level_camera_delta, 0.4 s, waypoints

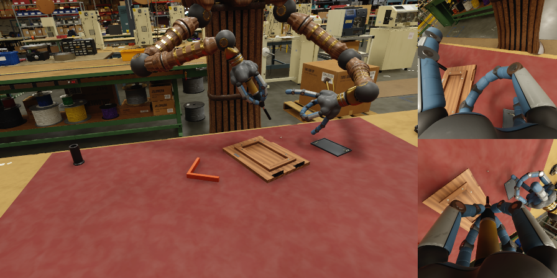R 199 351 1083, 49 87 -3, 62 -38 -69, 25, tips 0 -21 177, 23 1 178, 0 23 178, -22 2 179. L 412 449 1133, -68 48 55, 48 -28 83, 0, tips 0 7 162, 124 0 173, 0 -7 162, -123 0 173. Base. Camera 589, -2 44 90, 100 5 0

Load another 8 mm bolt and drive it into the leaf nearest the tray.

R510497422498488543485t500528480i465502476m499463474r535502477 L500500501500500500500t500498498i500500500m500504498r500500500 B500500500
